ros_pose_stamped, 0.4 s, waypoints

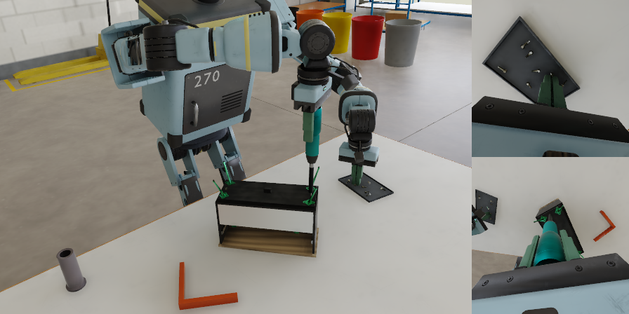R 573 -76 321, -1 -1 -100, 41 -91 0, 36. L 479 233 15, 0 0 -100, -91 -41 0, 2. Base. Camera 1143 -685 716, -72 50 -48, 60 80 -7
right_pose: {position: {x: 0.5732, y: -0.0764, z: 0.3208}, orientation: {x: 0.978, y: 0.209, z: -0.005, w: 0.003}}
right_gripper: {position: 0.0364}
left_pose: {position: {x: 0.4793, y: 0.2325, z: 0.0150}, orientation: {x: -0.839, y: 0.543, z: 0.000, w: 0.000}}
left_gripper: {position: 0.0019}
base: {forward: 0.0000, left: 0.0000, turn_left: 0.000}

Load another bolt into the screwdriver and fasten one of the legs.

right_pose: {position: {x: 0.5736, y: -0.0769, z: 0.3217}, orientation: {x: 0.978, y: 0.209, z: -0.007, w: 0.003}}
right_gripper: {position: 0.0000}
left_pose: {position: {x: 0.4782, y: 0.2325, z: 0.0130}, orientation: {x: -0.839, y: 0.544, z: 0.002, w: -0.001}}
left_gripper: {position: 0.0000}
